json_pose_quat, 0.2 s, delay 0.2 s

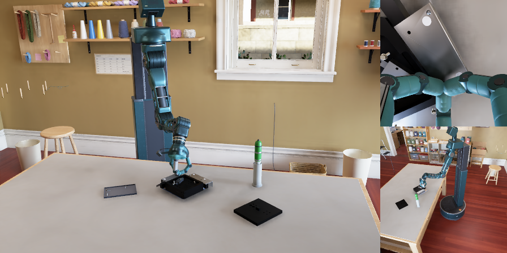R 529 16 809, 0 1 -100, -84 54 0, 0, tips 0 -8 136, 7 4 135, -6 3 136. Base. Camera 2050 -327 1548, -92 24 -30, 26 96 -3
{"arm": {"position": [0.529, 0.016, 0.809], "rotation": [0.001, -0.480, 0.877, 0.003], "gripper": 0.000, "thumb": [0.000, -0.008, 0.136], "index": [0.007, 0.004, 0.135], "middle": [-0.006, 0.003, 0.136]}, "base": [0.000, 0.000, 0.000]}

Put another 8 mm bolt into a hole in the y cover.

{"arm": {"position": [0.529, 0.016, 0.806], "thumb": [0.000, -0.007, 0.135], "index": [0.006, 0.003, 0.135], "middle": [-0.005, 0.003, 0.136]}}
